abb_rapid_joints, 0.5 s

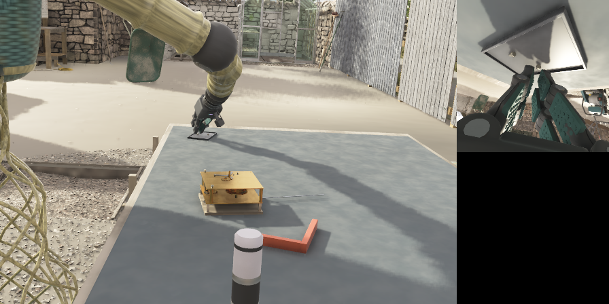R joints 63 11 85 69 -79 -33 -46, 777 269 38, 3 72 -70, -100 4 0, 10. Torso joints 807. Camera -41 -1350 428, 49 83 -26, 87 -50 5
MoveAbsJ [63.3,10.7,85.3,68.8,-78.8,-33.5,-46.4], vmax, fine, tool0;
g_MoveTo 9.6;
Set_torso [807.3];

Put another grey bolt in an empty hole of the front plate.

MoveAbsJ [63.2,10.7,85.2,68.7,-78.7,-33.4,-46.6], vmax, fine, tool0;
g_MoveTo 9.8;
